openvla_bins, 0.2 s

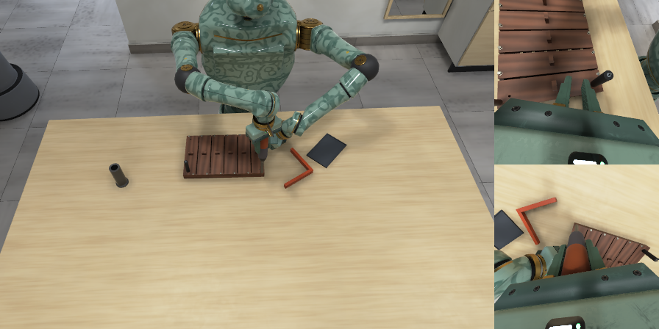R 55 -61 1272, 1 58 82, -85 43 -29, 34. L 47 -91 1457, -64 25 73, 31 -78 55, 20. Base. Camera 1190, -1 -58 -82

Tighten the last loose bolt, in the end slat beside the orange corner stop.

128 128 128 128 128 128 0 128 128 128 128 128 128 47 128 128 128
